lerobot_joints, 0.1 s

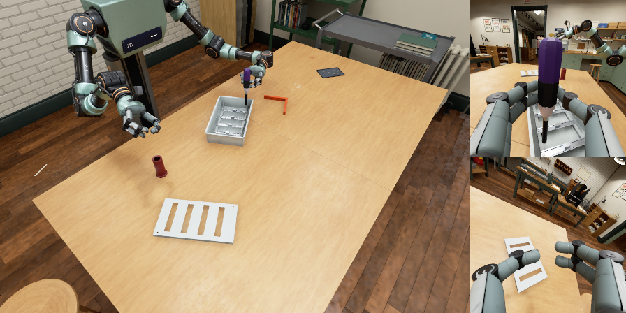R joints 29 29 106 16 -66 74, 701 -400 323, 92 -14 -36, 6 -87 49, 20, tips 0 -19 129, 12 18 131, -12 18 131. L joints 31 23 62 107 -88 5, 609 207 187, 22 -97 -5, -98 -22 1, 24, tips 0 21 145, 12 -20 146, -12 -20 146. Torso joints 652. Base. Camera 1311 -708 877, -45 52 -72, 76 65 -1
{"right_j1.pos": 29.4, "right_j2.pos": 29.3, "right_j3.pos": 105.7, "right_j4.pos": 15.9, "right_j5.pos": -66.0, "right_j6.pos": 73.7, "right_grip.pos": 15, "right_thumb_x.pos": 0.0, "right_thumb_y.pos": -19.1, "right_thumb_z.pos": 129.0, "right_index_x.pos": 11.5, "right_index_y.pos": 17.6, "right_index_z.pos": 130.8, "right_middle_x.pos": -11.5, "right_middle_y.pos": 17.5, "right_middle_z.pos": 130.8, "left_j1.pos": 30.6, "left_j2.pos": 23.4, "left_j3.pos": 62.1, "left_j4.pos": 106.9, "left_j5.pos": -88.4, "left_j6.pos": 5.0, "left_grip.pos": 19, "left_thumb_x.pos": 0.0, "left_thumb_y.pos": 20.9, "left_thumb_z.pos": 145.4, "left_index_x.pos": 11.5, "left_index_y.pos": -20.2, "left_index_z.pos": 146.3, "left_middle_x.pos": -11.5, "left_middle_y.pos": -20.4, "left_middle_z.pos": 146.2, "t1.pos": 651.9, "forward.pos": 0.0, "left.pos": 0.0, "turn_left.pos": 0.0}

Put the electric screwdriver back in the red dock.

{"right_j1.pos": 29.8, "right_j2.pos": 29.3, "right_j3.pos": 105.6, "right_j4.pos": 16.0, "right_j5.pos": -66.3, "right_j6.pos": 73.6, "right_grip.pos": 15, "right_thumb_x.pos": 0.0, "right_thumb_y.pos": -18.4, "right_thumb_z.pos": 129.0, "right_index_x.pos": 11.5, "right_index_y.pos": 17.2, "right_index_z.pos": 130.7, "right_middle_x.pos": -11.5, "right_middle_y.pos": 17.2, "right_middle_z.pos": 130.8, "left_j1.pos": 30.8, "left_j2.pos": 24.4, "left_j3.pos": 66.3, "left_j4.pos": 107.3, "left_j5.pos": -87.6, "left_j6.pos": 9.6, "left_grip.pos": 7, "left_thumb_x.pos": 0.0, "left_thumb_y.pos": -2.0, "left_thumb_z.pos": 135.4, "left_index_x.pos": 11.5, "left_index_y.pos": -1.2, "left_index_z.pos": 139.2, "left_middle_x.pos": -11.5, "left_middle_y.pos": -2.3, "left_middle_z.pos": 140.0, "t1.pos": 652.0, "forward.pos": 0.0, "left.pos": 0.0, "turn_left.pos": 0.0}
